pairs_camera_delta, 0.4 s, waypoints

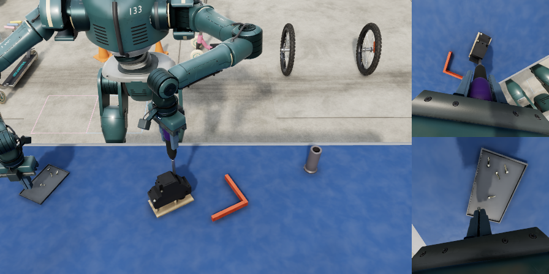R -595 161 1234, 1 70 72, 100 -6 4, 2. L -104 11 1066, 2 70 72, -66 -53 53, 35. Base. Camera 1035, -1 -69 -72

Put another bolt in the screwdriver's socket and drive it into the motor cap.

R: position x=+0 y=+0 z=+0 rotation rx=+0.1 ry=+0.0 rz=+0.0 grip=-2 | L: position x=+1 y=+5 z=+5 grip=-35
